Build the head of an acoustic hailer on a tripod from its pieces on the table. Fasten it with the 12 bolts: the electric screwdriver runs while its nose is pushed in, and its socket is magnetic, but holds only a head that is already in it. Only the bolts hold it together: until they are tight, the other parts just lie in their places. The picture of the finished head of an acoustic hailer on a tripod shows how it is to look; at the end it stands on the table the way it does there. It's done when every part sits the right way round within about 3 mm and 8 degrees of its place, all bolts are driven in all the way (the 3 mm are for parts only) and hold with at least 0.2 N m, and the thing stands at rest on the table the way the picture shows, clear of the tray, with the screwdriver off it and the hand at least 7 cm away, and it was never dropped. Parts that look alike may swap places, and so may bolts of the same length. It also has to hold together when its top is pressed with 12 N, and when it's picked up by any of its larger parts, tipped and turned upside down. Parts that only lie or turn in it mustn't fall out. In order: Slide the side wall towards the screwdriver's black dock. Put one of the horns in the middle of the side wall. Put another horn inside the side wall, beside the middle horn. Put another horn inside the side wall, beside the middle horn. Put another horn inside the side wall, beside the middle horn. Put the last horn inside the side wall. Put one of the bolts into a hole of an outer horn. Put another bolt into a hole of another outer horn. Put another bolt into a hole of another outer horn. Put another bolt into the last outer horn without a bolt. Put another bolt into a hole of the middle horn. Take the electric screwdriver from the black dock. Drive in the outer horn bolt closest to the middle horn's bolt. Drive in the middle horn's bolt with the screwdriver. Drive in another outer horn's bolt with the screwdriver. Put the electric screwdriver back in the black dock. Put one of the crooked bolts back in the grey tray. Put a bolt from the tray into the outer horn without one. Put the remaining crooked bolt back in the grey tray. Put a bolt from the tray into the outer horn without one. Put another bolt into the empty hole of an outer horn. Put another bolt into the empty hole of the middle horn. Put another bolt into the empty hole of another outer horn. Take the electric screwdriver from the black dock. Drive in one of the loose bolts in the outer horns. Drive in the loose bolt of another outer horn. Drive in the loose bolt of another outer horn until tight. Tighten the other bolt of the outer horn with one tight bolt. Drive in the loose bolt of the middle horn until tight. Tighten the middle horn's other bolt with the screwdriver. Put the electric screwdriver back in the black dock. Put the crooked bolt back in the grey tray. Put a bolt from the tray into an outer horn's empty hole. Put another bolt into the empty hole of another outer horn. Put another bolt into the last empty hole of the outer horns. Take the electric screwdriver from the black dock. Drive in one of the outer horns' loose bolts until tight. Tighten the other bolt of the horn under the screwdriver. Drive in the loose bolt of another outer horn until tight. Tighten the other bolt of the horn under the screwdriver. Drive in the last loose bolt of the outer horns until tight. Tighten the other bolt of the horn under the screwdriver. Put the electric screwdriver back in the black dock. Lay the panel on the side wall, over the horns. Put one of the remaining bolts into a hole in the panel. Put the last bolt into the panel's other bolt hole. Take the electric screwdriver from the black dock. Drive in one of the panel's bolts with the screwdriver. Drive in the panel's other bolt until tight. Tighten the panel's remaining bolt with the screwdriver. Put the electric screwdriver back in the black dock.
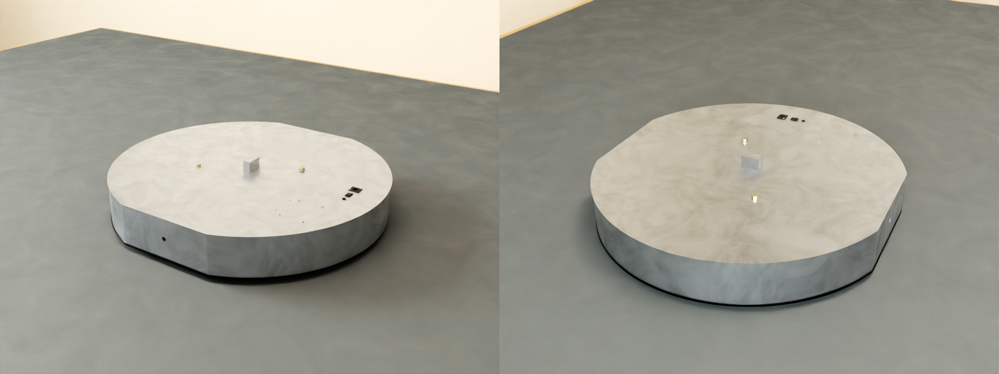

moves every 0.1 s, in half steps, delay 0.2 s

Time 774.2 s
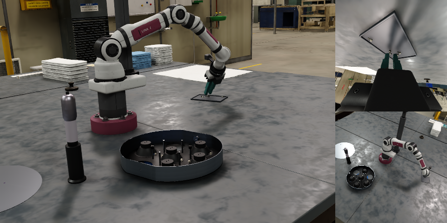C516 R542602692476571566406500466011

R504504502541516516500
R504506500529510510500
R502506500514506505500
R500504500506504504500
hold
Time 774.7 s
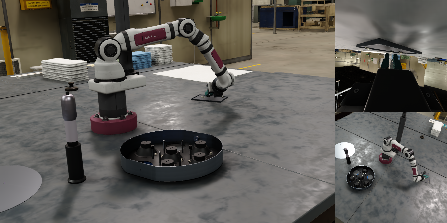C516 R543602691479540589402497478011

hold
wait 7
R500500502
hold
R502502502
R502502502
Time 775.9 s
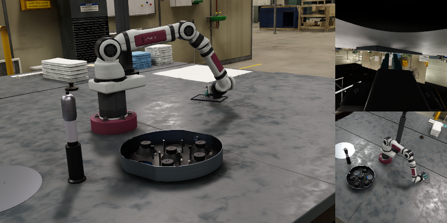C516 R543603692479539590402496479011

hold
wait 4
R500502500
hold
R500502500
R500502500
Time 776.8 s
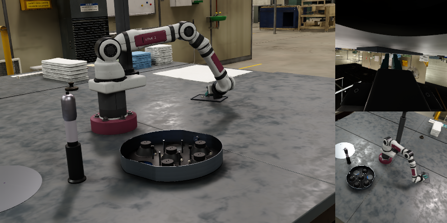C516 R544603692479539590402496479011

R500502500
R500502500
R500502500
hold
R500502500
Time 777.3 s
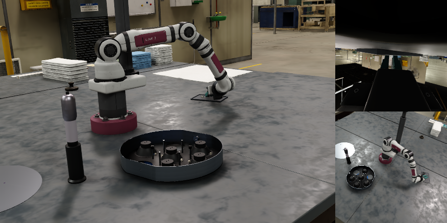C516 R544604692479539590402496479011

hold
hold
R500502500
hold
hold
hold
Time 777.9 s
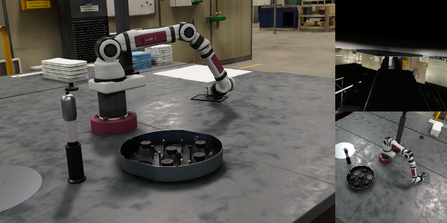C516 R544604692479539590402496479011

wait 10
R500500500500500500496
hold
hold
R500500500500500500497
hold
hold
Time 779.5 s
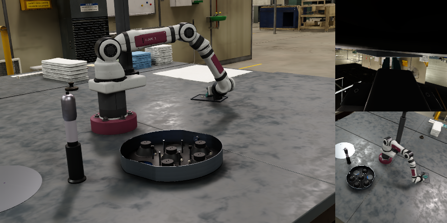C516 R544604692479539590402496479006

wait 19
R500490500
R500470498498500498500
R501454482496500494500
R499448454491500490500
R496456424489500489500
R492470404487498487500
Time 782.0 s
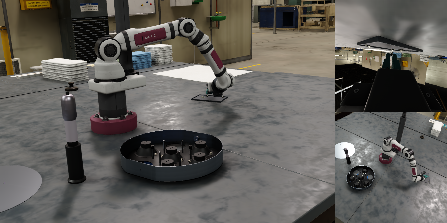C516 R544598689481541589402498480006

R494484392485498485500
R495494388485498485500
R495500388483496485500
R494502392481496483500
R494500392481496483500
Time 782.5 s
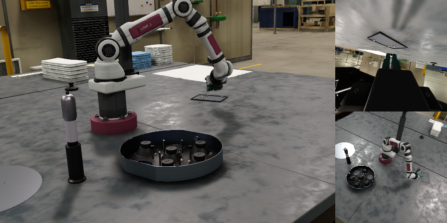C516 R542592664488553584402509480006

R493500390481498483500
R491500388479496483500
R487500385479496483500
R485500387477496485500
R483500387477496485500
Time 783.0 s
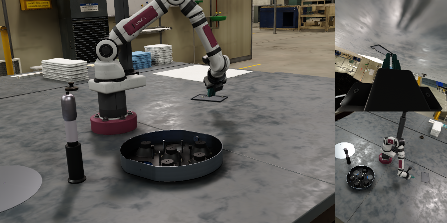C516 R540591636496567574405520476006

R483500389477494485500
R483502389475494485500
R481500389475494485500
R475498385475494485500
R471496386473492488500
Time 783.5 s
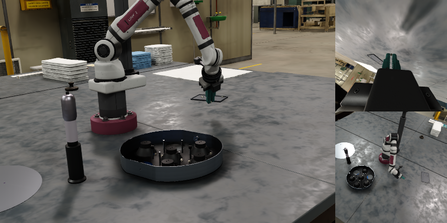C516 R535591608504580560409528468006

R467496390473492490500
R464496392473492492500
R462496392473490492500
R456496392474488494500
R452496397474488496500
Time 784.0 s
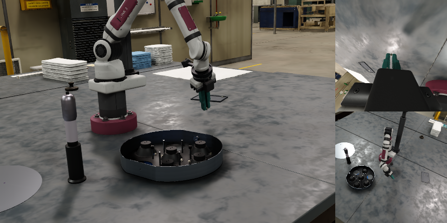C516 R527590580511590543415531457006

R444496401474488498500
R438494405474488500500
R431494410474488502500
R423494416476486503500
R413494423478484505500
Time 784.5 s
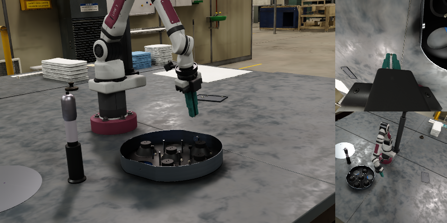C516 R513588555512596525421524443006

R406494431479484509500
R402496438481484511500
R398500440485484513500
R402506444487484513500
R409514447487486511500
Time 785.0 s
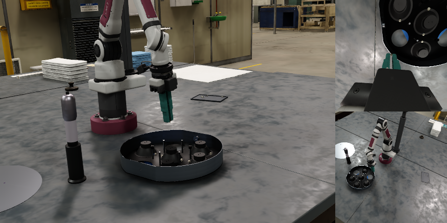C516 R490587538506599509429511430006

R425526454486488509500
R446536467488490507500
R469540482492492506500
R485536491
R496526496
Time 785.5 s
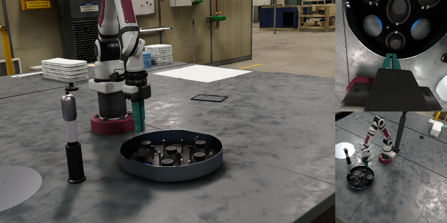C516 R471593527500600501437500423006

hold
R500502500498500500500
hold
hold
hold
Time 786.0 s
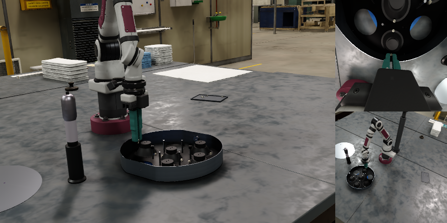C516 R471597526498600499438498422006

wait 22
R500504500
R498518500
R494534502
R494534504
R498518502
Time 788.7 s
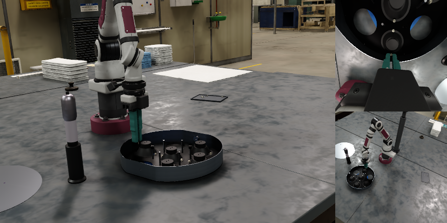C516 R470600526498600499437498422006

hold
hold
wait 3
R500502500
R500504500
R500506500
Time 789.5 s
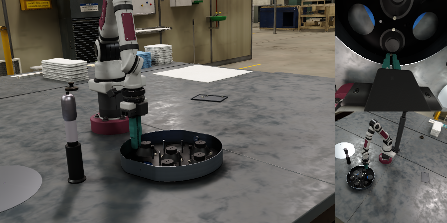C516 R470603527498600499437498422006

hold
R500502500
R500502500
hold
R500502500
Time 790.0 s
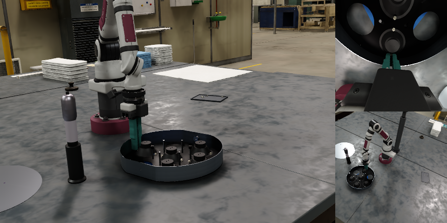C516 R470604527498600499437498422006

R500502500
R500502500
R500502500
hold
hold
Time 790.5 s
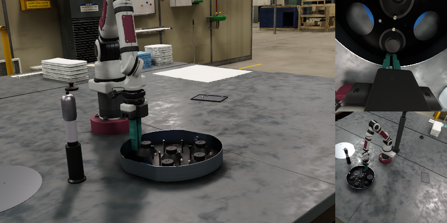C516 R470605527498600499437498422006

hold
hold
hold
hold
hold
